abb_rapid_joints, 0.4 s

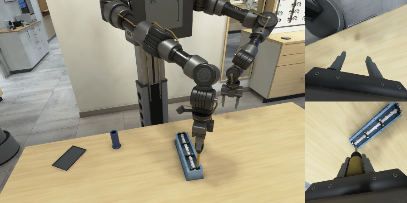R joints 76 -7 -121 22 -65 21 82, 650 -129 196, 0 0 -100, -71 70 0, 34. L joints 69 36 -117 102 -54 -24 105, 401 268 116, 0 0 -100, 73 68 0, 60. Torso joints 933. Base. Camera 1123 -507 744, -80 32 -51, 41 91 -7
T_ROB_R: MoveAbsJ [76.5,-7.3,-120.6,21.6,-65.4,20.6,81.6], vmax, fine, tool0;
T_ROB_R: g_MoveTo 34.5;
T_ROB_L: MoveAbsJ [69.1,36.3,-116.6,102.5,-54.4,-24.5,105.3], vmax, fine, tool0;
T_ROB_L: g_MoveTo 60.2;
Set_torso [932.8];
Set_base [0.0,0.0,0.0];

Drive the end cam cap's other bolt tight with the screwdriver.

T_ROB_R: MoveAbsJ [78.0,-6.0,-126.1,27.5,-61.1,23.7,69.5], vmax, fine, tool0;
T_ROB_R: g_MoveTo 24.5;
T_ROB_L: MoveAbsJ [68.8,36.3,-116.6,102.2,-54.1,-24.6,105.1], vmax, fine, tool0;
Set_torso [934.9];
Set_base [-0.1,0.0,0.0];
